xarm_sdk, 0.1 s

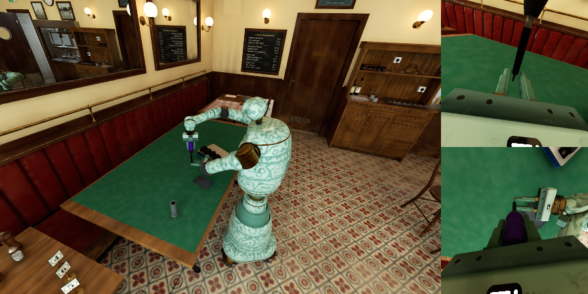R 550 2 249, 0 0 -100, -87 -50 0, 37. L 541 0 102, 96 26 -9, 26 -97 0, 20. Base. Camera -81 1052 996, 30 -80 -52, -93 -37 4
right.set_servo_cartesian([549.8, 1.8, 249.0, 179.9, 0.1, -60.0])
right.set_gripper_position(285)
left.set_servo_cartesian([541.1, -0.4, 101.8, -177.5, -84.9, 12.4])
left.set_gripper_position(156)
base.move(0.0, 0.0, 0.0)

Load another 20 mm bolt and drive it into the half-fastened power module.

right.set_servo_cartesian([549.4, 2.1, 250.4, 180.0, 0.2, -60.0])
right.set_gripper_position(211)
left.set_servo_cartesian([535.4, -1.5, 99.7, -177.4, -84.8, 12.3])
base.move(0.0, -0.2, 0.0)
